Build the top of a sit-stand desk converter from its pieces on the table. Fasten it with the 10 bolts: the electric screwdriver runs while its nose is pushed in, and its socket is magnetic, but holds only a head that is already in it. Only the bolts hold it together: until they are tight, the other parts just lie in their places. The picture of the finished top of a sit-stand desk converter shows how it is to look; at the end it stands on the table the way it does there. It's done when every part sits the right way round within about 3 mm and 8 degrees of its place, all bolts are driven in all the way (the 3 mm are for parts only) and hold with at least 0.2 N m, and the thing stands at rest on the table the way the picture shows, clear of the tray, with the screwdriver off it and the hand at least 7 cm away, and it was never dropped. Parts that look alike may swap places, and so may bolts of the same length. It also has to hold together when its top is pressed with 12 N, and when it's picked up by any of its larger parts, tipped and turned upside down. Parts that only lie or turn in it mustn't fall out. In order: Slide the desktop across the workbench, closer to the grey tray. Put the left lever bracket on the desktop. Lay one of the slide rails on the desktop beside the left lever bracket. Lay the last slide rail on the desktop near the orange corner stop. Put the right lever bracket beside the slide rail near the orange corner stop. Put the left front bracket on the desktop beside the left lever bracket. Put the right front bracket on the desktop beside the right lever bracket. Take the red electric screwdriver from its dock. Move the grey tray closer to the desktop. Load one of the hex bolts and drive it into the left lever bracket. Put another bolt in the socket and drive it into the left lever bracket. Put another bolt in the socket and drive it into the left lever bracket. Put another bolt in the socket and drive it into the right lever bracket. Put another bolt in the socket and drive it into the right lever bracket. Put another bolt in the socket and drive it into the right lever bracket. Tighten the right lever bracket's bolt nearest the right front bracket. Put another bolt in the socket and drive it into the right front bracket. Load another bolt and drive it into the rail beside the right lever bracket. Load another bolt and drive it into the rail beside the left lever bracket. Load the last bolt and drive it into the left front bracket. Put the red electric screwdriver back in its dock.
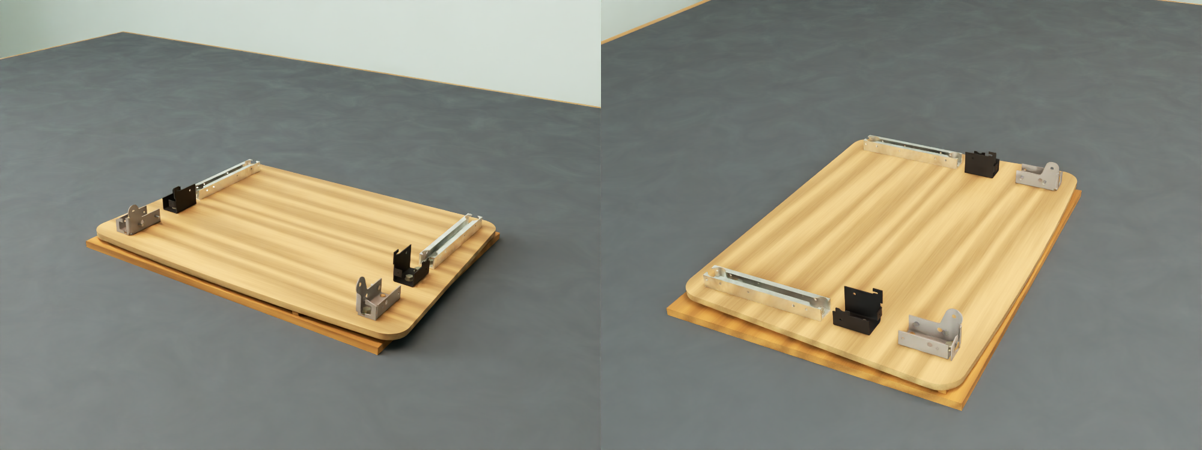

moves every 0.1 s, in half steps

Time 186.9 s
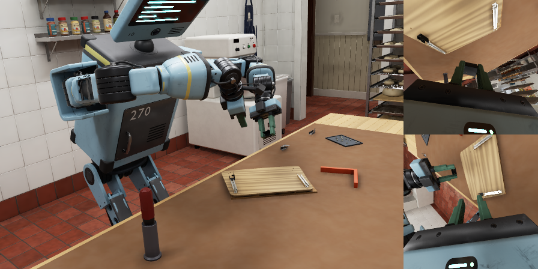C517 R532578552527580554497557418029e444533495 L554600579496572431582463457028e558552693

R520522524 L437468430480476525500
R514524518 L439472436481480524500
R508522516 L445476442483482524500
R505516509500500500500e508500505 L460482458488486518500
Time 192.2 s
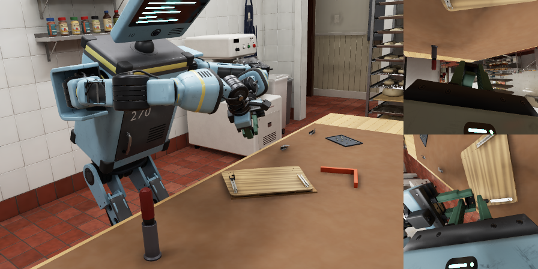C517 R538591562528579555496558419029e452540500 L537592561496558418596479480028e563558679

R503506503
R501502502
hold
hold
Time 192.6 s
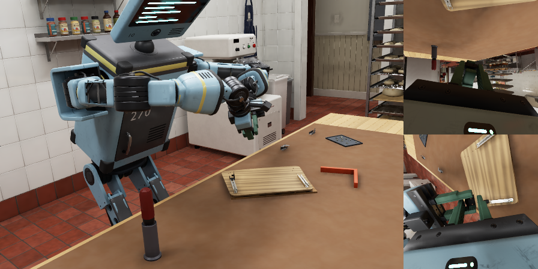C517 R538592563529579555496558419029e452540501 L537592561496558418596479480028e563558679

R500500500500500500471
hold
hold
hold
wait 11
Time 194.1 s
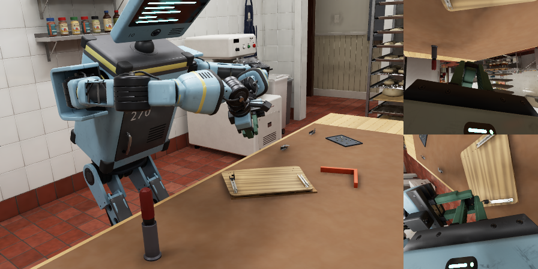C517 R538592563529579555496558419017e452540501 L537592561496558418596479480028e563558679

L500500500500500500515
L500500500500500500508
hold
L501496504
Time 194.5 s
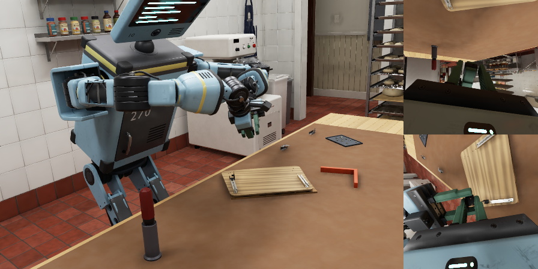C517 R538592563529579555496558419017e452540501 L537592561496558419596479480036e563558679

L502492510
L502484521
L501478530
L503478535503500501500
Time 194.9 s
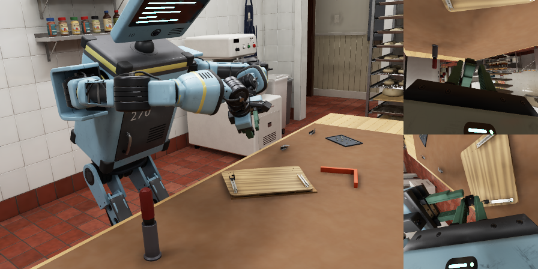C517 R538592563529579555496558419017e452540501 L538588565496558418596479480036e562556683

R501498497498500501500 L509484539506500500512
R502488489491500505500 L521498543516500498500
R502478478484500508500 L534516545527500498527
R503474469473500515500 L547534544540500499500
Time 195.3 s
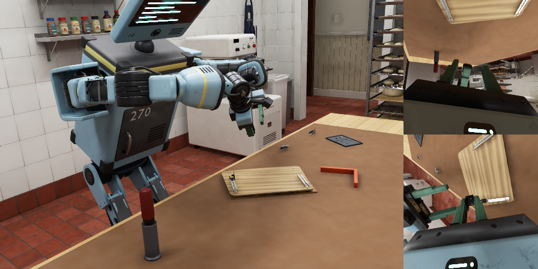C517 R538590561527582551494555416017e454536502 L541587573496565424596480479055e560552690

R506474461465500520500e527438543 L555544543549500498518
R505480464459500522500 L560550545552500497500
R502490465455500522500 L561552547554500496518
R497504471457500523500 L560556550555500498500
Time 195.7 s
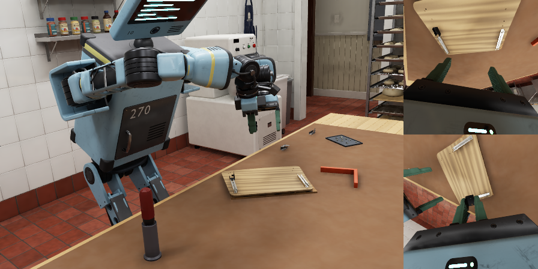C517 R539586552512597523488524404017e461524513 L555599585497590457595489472094e562549685

R498498477462500519500 L559548548554500496513
R498502484473500513500 L553542544548500497500
R498500490482500509500 L546532536540498498503
R498502494e509492518 L533522526529498497500
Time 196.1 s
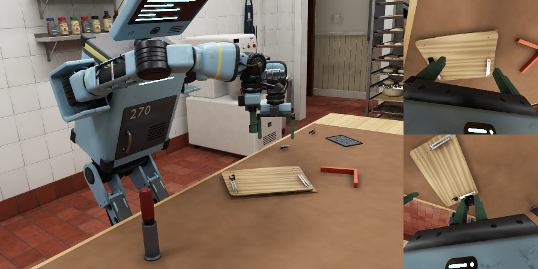C517 R539586549501600503486503401017e466521522 L566607593498599488595498470110e564549676

L520512514518500497500e507494478
R500500500500500500500 L509506507
hold
hold
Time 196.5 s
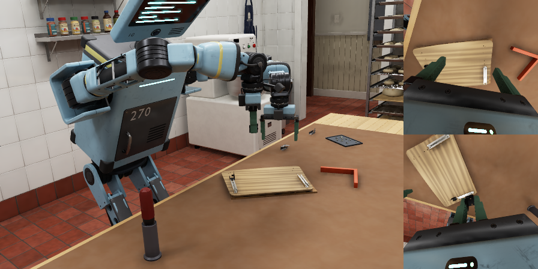C517 R539586548500600500486500401017e466520523 L569609596500600499595500470110e565549673

hold
hold
B500501500
B500505500
L500500500 B500509500
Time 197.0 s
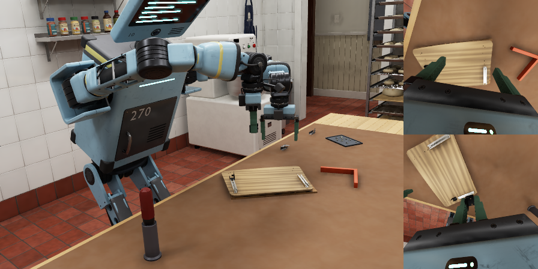C517 R539586549500600501486501401017e467520523 L570609597500600500595500470110e565549674

B501513500
B501517500
B501521500
R501500502 B501525500
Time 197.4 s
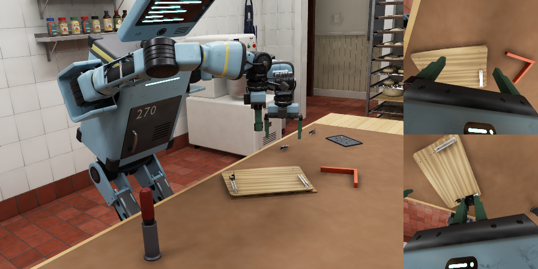C517 R543586553500600501486501401017e472521529 L574609601500600499595500470110e571549679

B501528500
B501531500
B502533500
B502534500
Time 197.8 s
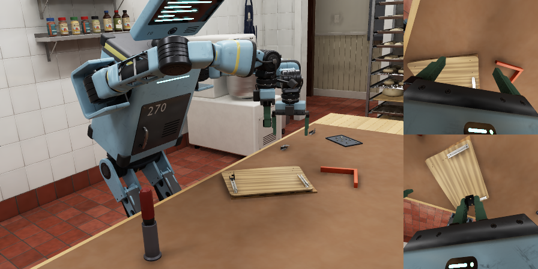C517 R554586564500600500486500401017e481520538 L584609611500600499595500470110e580549688

B502535501
B502536501
B501537500
B501537500
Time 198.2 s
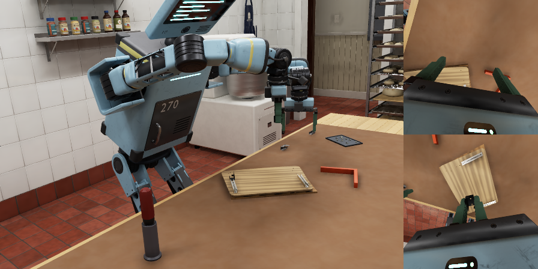C517 R565586575500600501486501401017e493520550 L596609623500600499595500470110e591549700

B502537500
B502536500
B502534500
B501531500
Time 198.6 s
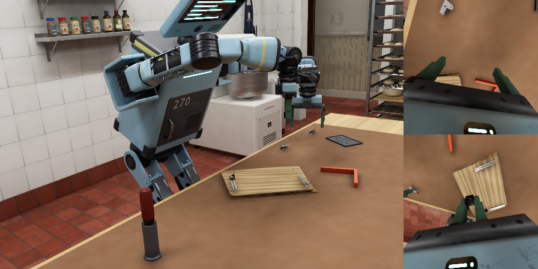C517 R575586586500600500486500401017e504520561 L606609633500600499595500470110e603549711

B501529500
B501527500
B501524500
B501520500
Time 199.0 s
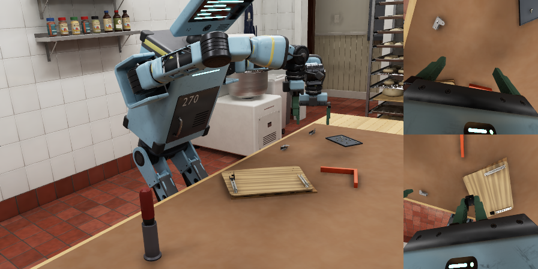C517 R585586596500600500486500401017e512520570 L616609643500600499595500470110e611549720

B501516500
B501512500
B500508500
hold
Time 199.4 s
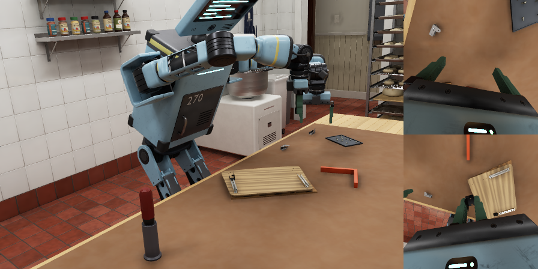C517 R589586600500600500486500401017e517520574 L620609647500600499595500470110e615549724

hold
hold
hold
hold
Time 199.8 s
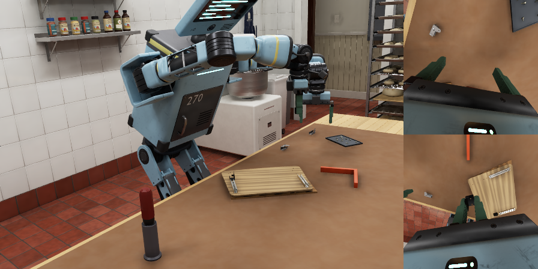C517 R589586599500600501486501401017e516520574 L619609647500600499595500470110e615549724

hold
hold
hold
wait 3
R500502500500498500500
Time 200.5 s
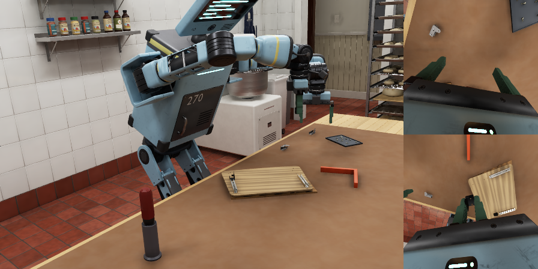C517 R589586600500600500486500401017e516520574 L620609647500600499595500470110e615549724

R499510496500490500500
R496520491500476500500
R494538485500456500500
R491556478500436500500
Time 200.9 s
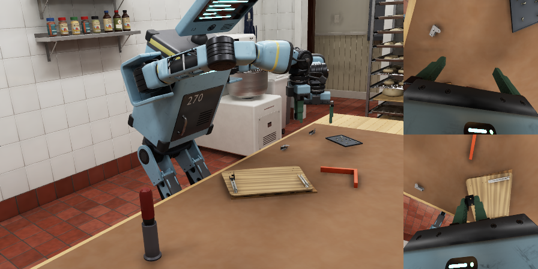C517 R588592597500600500512500401017e516524572 L620609647500600499595500470110e615549724

R489568472500422500500e494540474
R488576468500412500500
R490578468500408500500
R490584468500406500500e493552477
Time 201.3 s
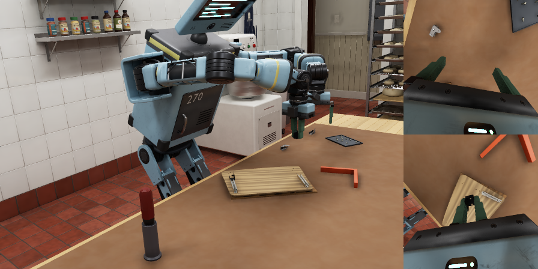C517 R586607591499600501565501424017e515535566 L619610647500600500595500470110e615548724

R490578469499408498500
R489578472500410500500
R493570475500422500500e495544493
R493574481500436500500
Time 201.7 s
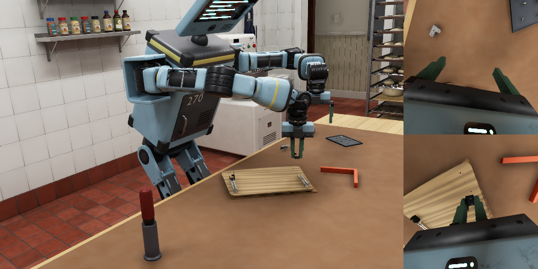C517 R583626585499600500599501486017e514546563 L620609647500600499595500470110e615549724

R498558488499456498500
R497546493500476500500
R499528496500490500500
R500516500
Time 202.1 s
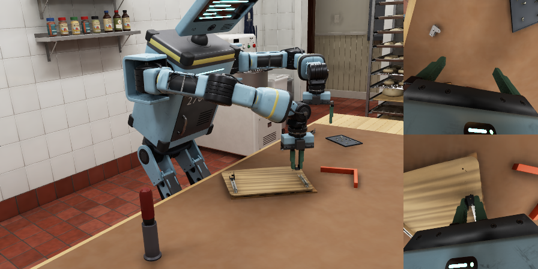C517 R583635583499600500600501503017e514553563 L620609647500600499595500470110e615549724

R501508502
hold
hold
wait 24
R499506498
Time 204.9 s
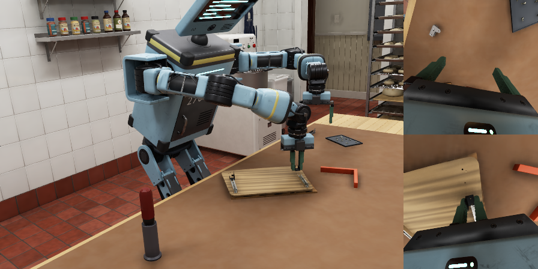C517 R583636583499600500600501503017e514553563 L620609647500600499595500470110e615549724

R499510498
R502510499
R503510501
R501510502
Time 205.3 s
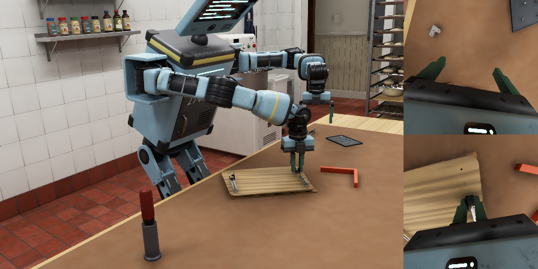C517 R583638583499600500600501503017e514555564 L620609647500600499595500470110e615549724

R500510500
R500508500
R500506500
R500506500
